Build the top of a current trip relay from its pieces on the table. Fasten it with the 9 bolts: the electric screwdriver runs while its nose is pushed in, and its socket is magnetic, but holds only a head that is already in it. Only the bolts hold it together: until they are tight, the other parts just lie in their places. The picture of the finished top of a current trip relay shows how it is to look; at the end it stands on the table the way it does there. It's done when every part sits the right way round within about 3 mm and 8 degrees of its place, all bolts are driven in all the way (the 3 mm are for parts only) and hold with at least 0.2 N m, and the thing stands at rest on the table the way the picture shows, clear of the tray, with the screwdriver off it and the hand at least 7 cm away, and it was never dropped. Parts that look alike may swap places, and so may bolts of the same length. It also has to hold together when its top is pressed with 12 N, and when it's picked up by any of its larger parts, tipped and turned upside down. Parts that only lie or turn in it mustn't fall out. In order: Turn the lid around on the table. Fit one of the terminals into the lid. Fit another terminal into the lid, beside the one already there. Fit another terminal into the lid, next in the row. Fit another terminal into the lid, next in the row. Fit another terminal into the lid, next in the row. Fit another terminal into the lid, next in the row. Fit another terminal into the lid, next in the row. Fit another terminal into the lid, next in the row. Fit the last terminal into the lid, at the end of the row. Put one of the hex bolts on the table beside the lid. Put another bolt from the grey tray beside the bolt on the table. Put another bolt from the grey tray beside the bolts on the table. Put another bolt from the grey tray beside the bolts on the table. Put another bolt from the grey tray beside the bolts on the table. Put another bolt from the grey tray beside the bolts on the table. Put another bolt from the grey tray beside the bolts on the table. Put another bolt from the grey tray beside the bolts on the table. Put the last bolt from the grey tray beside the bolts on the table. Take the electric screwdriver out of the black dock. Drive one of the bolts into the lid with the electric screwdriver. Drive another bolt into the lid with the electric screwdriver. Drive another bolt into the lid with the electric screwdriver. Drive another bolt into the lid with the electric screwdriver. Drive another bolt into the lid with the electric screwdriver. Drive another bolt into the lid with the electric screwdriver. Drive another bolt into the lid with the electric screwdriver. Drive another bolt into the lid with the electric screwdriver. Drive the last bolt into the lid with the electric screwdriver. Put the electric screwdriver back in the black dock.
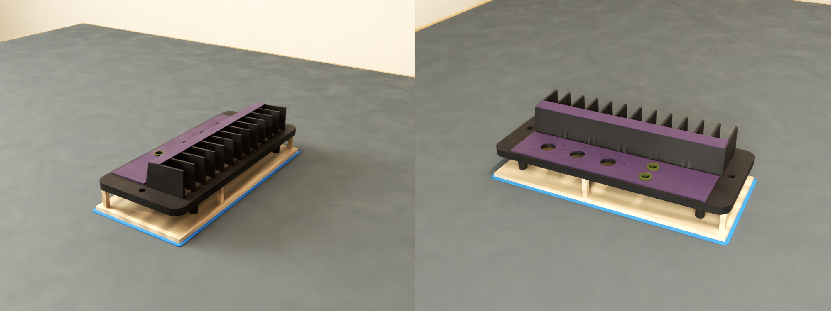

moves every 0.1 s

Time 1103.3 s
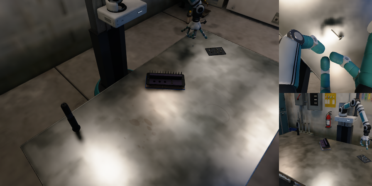C549 R611725602499600498441498419015t500484632i611464631m509513632r490512632l391465633e538591594

R505501514502527499500l496499496
R502499510501518499500l496499496
R500498506501510500500
Rl497499498
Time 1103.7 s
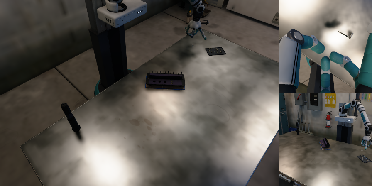C549 R613725606500600500421500439016t500484633i611464631m509513633r491513632l390464632e538593596

hold
Rl498499498
hold
R499499500
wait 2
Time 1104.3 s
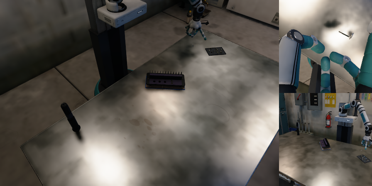C549 R613725607499600500420500441016t500484633i611464631m509513633r491513632l387463629e538593596

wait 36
R499501497
R500504492500499499500
R502508484500498499500
R503513475500498500500
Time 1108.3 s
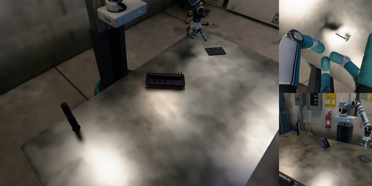C549 R613727603500600500421500439016t500484633i611464631m509513633r491513632l387463629e539595594

R504517470500498500500
R504520470500497500500
R502519477
R499517486
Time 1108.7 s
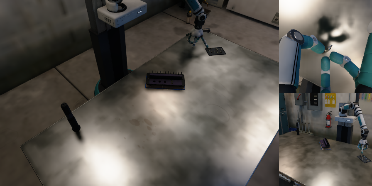C549 R616735592499600500423500437016t500484633i611464631m509513633r491513632l387463629e542602588

R495511495499499499500
R492506500
R489502502
R488500503
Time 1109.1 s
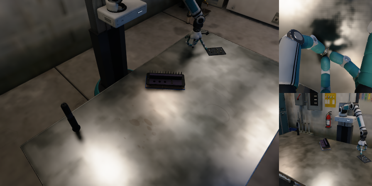C549 R613739590500600500423500436016t500484633i611464631m509513633r491513632l387463629e542603588

R488497503
R490493505
R492490508
R494487514
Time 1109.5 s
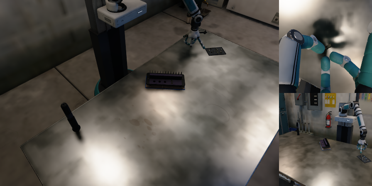C549 R609737593500600500423500436016t500484633i611464631m509513633r491513632l387463629e541599589

R495486519
R496486522
R496489519
R498493513
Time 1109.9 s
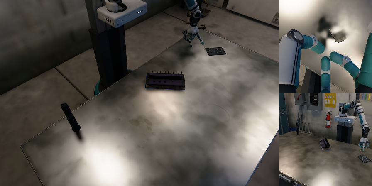C549 R608733600500600500423500436016t500484633i611464631m509513633r491513632l387463629e539594593

R499496508
hold
hold
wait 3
R499498500
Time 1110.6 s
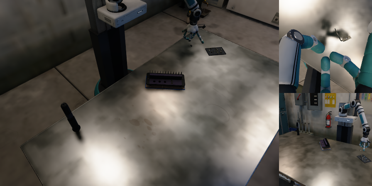C549 R608732603500600500423500436016t500484633i611464631m509513633r491513632l387463629e539594594

hold
hold
hold
hold
hold
hold
R499499500
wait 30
R499499498500501500500
R501501493500503500500
